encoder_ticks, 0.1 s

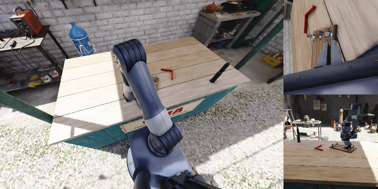R joints -18 49 114 -86 59 29, 449 -71 828, 36 -78 -51, -75 8 -65, 5. Torso joints 455. Base. Camera 9 132 1469, 54 -18 -82, -31 -95 0
1838,2602,3349,1067,2714,2384,5,455,0,0,2048

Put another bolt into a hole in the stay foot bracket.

1858,2590,3321,1117,2701,2410,0,455,0,0,2048
